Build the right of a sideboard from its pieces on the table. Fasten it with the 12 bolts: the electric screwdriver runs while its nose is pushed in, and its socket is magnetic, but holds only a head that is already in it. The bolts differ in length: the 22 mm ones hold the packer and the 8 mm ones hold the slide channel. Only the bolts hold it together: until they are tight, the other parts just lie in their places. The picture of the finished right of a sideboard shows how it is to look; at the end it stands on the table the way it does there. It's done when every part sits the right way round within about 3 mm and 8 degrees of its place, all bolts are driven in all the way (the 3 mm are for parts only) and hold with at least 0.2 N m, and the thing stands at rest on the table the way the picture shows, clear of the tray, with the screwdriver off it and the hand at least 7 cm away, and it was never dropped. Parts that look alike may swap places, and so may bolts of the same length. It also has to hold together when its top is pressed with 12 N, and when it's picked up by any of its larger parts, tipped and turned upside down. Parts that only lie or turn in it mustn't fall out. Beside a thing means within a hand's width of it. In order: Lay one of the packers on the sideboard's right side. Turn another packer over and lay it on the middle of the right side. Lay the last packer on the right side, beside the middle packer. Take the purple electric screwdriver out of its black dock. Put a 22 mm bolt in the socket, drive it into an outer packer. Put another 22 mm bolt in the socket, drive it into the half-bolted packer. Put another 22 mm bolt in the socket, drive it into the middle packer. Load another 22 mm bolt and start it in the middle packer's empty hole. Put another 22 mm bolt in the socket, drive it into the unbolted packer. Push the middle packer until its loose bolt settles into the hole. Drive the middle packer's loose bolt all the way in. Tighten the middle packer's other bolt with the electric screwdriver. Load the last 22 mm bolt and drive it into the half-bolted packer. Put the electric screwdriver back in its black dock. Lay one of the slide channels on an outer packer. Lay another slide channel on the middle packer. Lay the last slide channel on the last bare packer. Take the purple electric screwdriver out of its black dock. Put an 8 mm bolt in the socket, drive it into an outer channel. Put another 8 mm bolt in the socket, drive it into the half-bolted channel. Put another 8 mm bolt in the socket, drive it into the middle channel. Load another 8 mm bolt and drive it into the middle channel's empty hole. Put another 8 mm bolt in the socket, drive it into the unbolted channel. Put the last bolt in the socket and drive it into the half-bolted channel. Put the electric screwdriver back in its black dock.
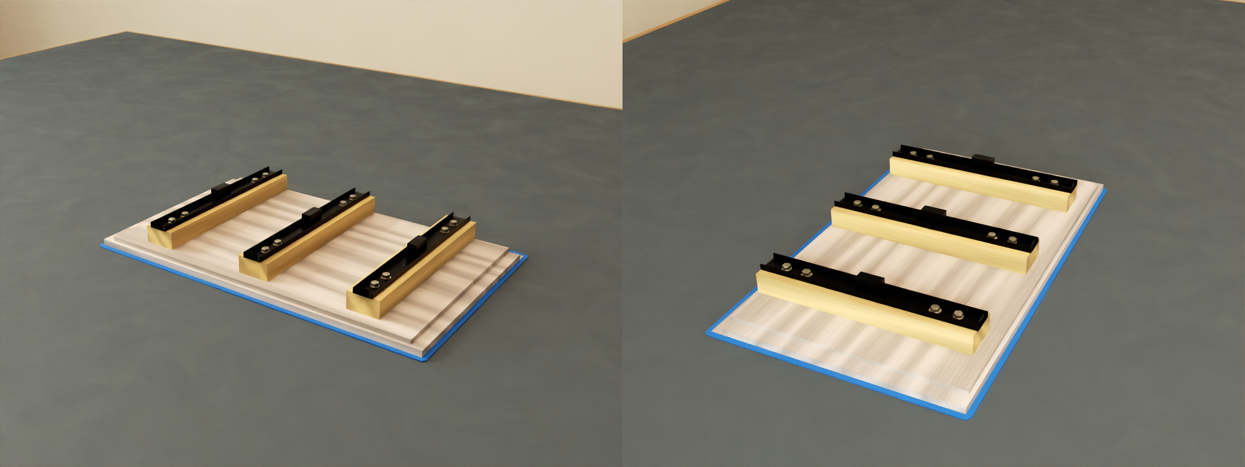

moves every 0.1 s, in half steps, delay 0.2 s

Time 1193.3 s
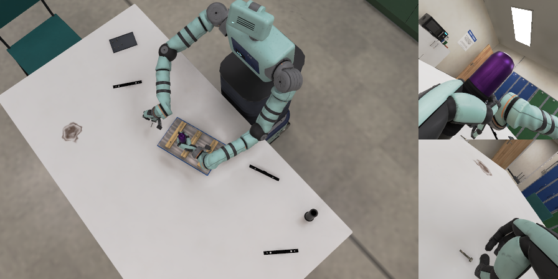C570 R396970450500600500406500534002t515529590i515550592m506536563e426906514 L441932418478491597596514524000t531447587i516472562m505473561e537942422

hold
Lm499490485
hold
hold
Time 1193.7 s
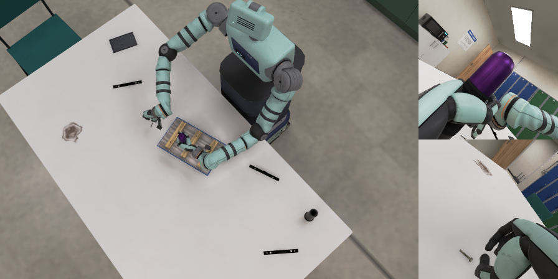C570 R396970450500600500406500534002t515529590i515550592m506536563e426906514 L441932418478491597596514524000t531447587i516472562m505473561e537942422

hold
Lt497489493
hold
hold
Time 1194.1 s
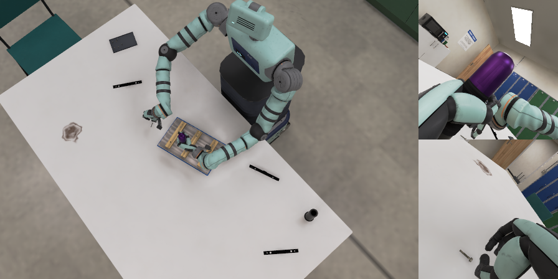C570 R396970450500600500406500534002t515529590i515550592m506536563e426906514 L441932418478491597596514524000t531447587i516472562m504473561e537942422

hold
Lm500490485
hold
hold
